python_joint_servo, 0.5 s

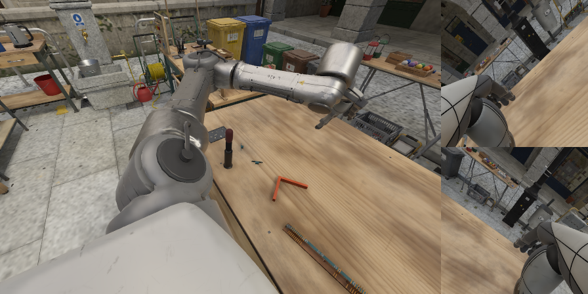R joints 96 58 -49 83 -105 96 -137, 665 -175 577, 0 0 -100, 100 0 0, 104, tips 9 -10 133, 25 112 135, 7 113 135, -11 113 131. L joints 59 76 -52 126 51 -78 61, 643 316 364, 10 13 -99, -99 5 -10, 104, tips 9 10 133, 25 -112 135, 7 -113 135, -11 -113 131. Torso joints 760. Base. Head 62 44. Camera 96 74 703, 33 64 -70, 88 -47 0
right.servo_j([1.674, 1.018, -0.861, 1.449, -1.829, 1.679, -2.398])
right.gripper.move(0.104)
right.move_thumb(0.009, -0.010, 0.133)
right.move_index(0.025, 0.112, 0.135)
right.move_middle(0.007, 0.113, 0.135)
right.move_ring(-0.011, 0.113, 0.131)
left.servo_j([1.030, 1.323, -0.900, 2.206, 0.886, -1.364, 1.068])
left.gripper.move(0.104)
left.move_thumb(0.009, 0.010, 0.133)
left.move_index(0.025, -0.112, 0.135)
left.move_middle(0.007, -0.113, 0.135)
left.move_ring(-0.011, -0.113, 0.131)
torso.move(0.760)
base.move(0.000, 0.000, 0.000)
head.move(1.084, 0.766)

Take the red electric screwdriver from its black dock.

right.servo_j([1.668, 1.018, -0.863, 1.453, -1.830, 1.675, -2.396])
left.servo_j([0.796, 1.393, -1.280, 2.387, 0.484, -0.935, 1.214])
torso.move(0.763)
head.move(1.081, 0.768)
